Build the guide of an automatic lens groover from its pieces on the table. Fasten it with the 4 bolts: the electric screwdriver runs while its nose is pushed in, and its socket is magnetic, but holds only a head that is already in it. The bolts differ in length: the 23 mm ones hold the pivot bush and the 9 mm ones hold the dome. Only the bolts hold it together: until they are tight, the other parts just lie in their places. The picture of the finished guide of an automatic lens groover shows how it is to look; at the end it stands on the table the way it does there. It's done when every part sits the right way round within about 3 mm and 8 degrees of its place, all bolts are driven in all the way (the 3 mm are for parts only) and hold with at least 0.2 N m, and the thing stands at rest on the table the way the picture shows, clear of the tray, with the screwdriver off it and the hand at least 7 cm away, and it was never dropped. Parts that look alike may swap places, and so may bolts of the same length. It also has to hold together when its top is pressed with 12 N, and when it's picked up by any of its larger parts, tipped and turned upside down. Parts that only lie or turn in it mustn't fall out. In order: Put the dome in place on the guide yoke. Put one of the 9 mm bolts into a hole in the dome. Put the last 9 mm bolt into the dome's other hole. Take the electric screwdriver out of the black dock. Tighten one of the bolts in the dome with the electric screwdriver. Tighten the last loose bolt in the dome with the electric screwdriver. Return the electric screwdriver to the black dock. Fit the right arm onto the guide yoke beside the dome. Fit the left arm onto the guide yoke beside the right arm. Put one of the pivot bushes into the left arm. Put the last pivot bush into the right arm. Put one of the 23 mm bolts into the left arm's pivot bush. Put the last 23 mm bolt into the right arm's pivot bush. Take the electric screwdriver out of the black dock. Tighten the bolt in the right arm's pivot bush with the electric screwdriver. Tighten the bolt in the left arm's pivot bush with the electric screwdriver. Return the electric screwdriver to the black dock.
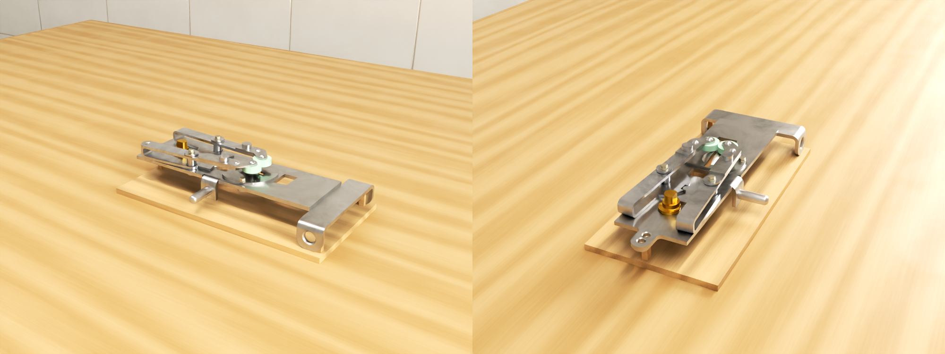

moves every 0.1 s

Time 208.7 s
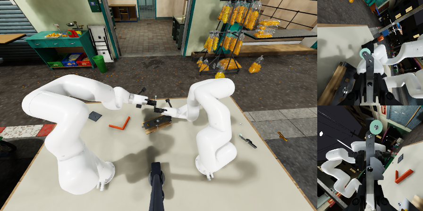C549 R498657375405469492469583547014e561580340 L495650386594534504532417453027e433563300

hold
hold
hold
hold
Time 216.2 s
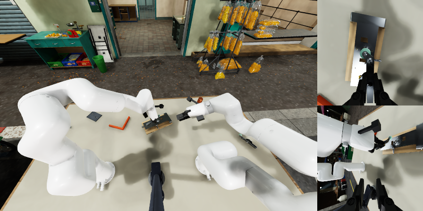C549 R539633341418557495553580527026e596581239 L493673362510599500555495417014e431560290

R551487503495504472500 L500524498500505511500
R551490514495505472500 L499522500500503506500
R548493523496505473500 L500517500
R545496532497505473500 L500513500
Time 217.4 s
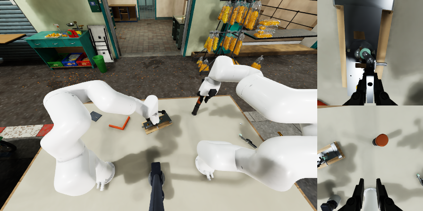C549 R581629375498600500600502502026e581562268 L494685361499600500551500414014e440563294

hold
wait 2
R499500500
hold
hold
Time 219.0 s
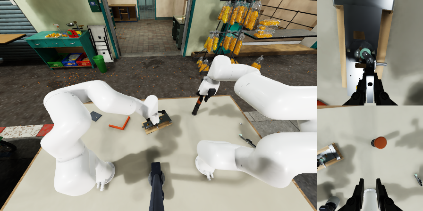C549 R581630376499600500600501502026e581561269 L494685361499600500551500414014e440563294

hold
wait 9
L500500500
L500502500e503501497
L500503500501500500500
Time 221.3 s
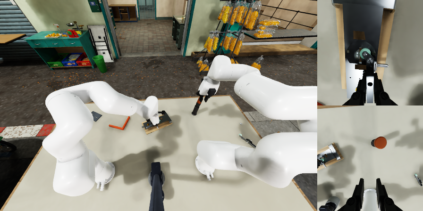C549 R581630376499600500600501502026e581561269 L494686361499600501551501414014e442564294

hold
hold
hold
hold
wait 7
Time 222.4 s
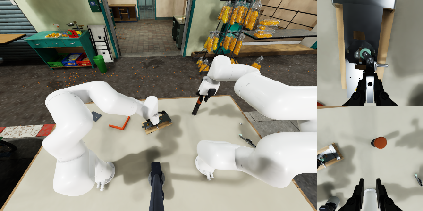C549 R581630376499600500600501502026e581561269 L494686361499600501551501414014e442564294

hold
hold
L500500500500500500514
L500500500500500500507
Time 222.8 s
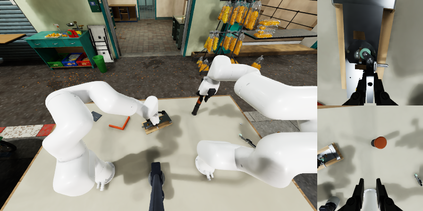C549 R581630376499600500600501502026e581561269 L494686361499600501551501414015e442564294

hold
hold
hold
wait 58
R501500500 L500499500
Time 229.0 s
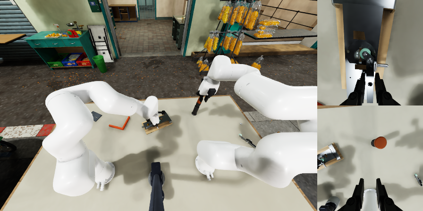C549 R581630376499600500600501502026e581561269 L494686361499600501551501414021e442564294

R506499502 L500496500
R513499503500499500500 L500490501
R522498503500497500500 L500483501
R530498502500496500500 L501476501
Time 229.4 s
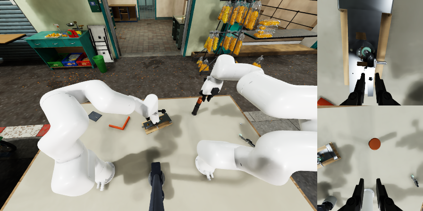C549 R587629377499600500600501505026e581561270 L493681362500600501551501414021e439563293

R540498501500495500500 L501470500
R547499499500494500500 L501465501
R552500496500494500500 L500467501
R553502492500494500500 L500473500
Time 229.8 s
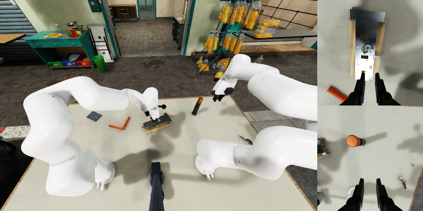C549 R607629376499600500599501513026e582560272 L494668362500600501551501414021e431560290

R554504487499493500500 L500482499
R555504483500493500500 L501487500
R554506480500493500500
R553508477500494500500
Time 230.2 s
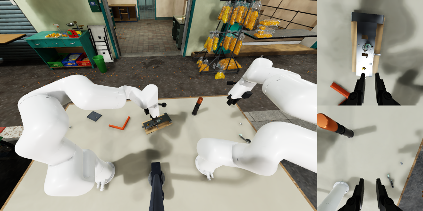C549 R630631369498600500597502523026e583560274 L494663362500600501551501414021e429559289

R548511477500493499500
R546513476500494499500 L500500500
R545518474500493500500
R546521471500493500500
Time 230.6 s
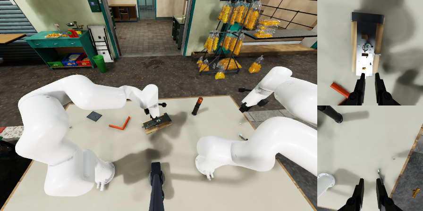C549 R647636360498600499595502531026e585560275 L494663362499600501551501414021e429560289

R542522471500493500500
R539525471500493500500
R538528469500494500500
R536532468500494499500
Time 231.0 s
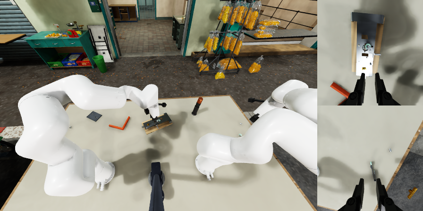C549 R666648346497600499591503541026e587559280 L494663362499600501551501414021e429560289

R531534468500493499500
R528538468500493500500
R523541469500493500500
R519543469500494500500
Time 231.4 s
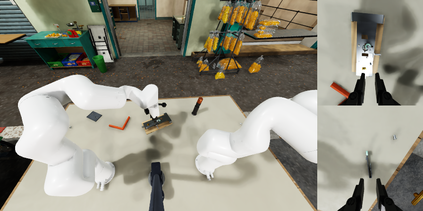C549 R676662335497600498587503549026e592559288 L494663362499600501551501414021e429560289

R515541472500494499500
R512542475500495499500
R508539481500495499500
R506535486
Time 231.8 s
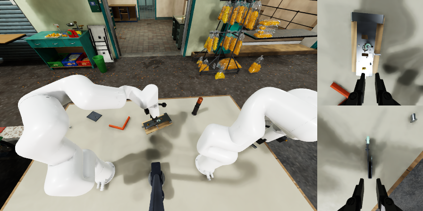C549 R682680323497600498582503557026e597560302 L494663362499600501551501414021e429560289

R503527492501498499500
R500521496
R501512499
R499508501
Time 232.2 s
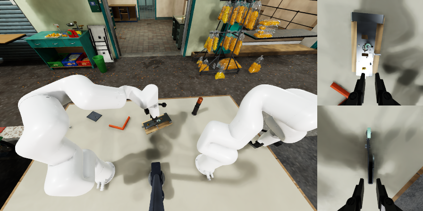C549 R682688322498600499582503558026e601563310 L494663362499600501551501414021e429560289

R500503502
hold
R500500501
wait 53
R500501500
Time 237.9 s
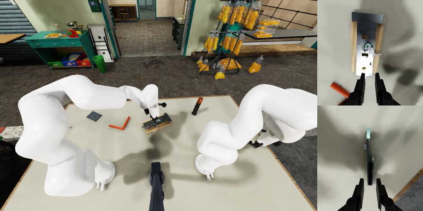C549 R682688322498600499582502558026e601563310 L494663362499600501551501414021e429560289

R500503500
R500506500
R500510499
R500513499500500499500
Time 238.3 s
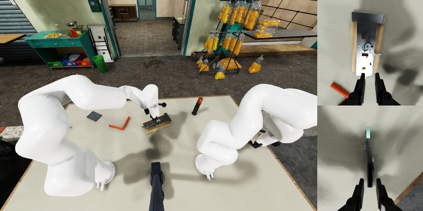C549 R682691322498600499582502558026e603564312 L494663362499600501551501414021e429560289

R500512499
R499511500
R501507499
R500505500
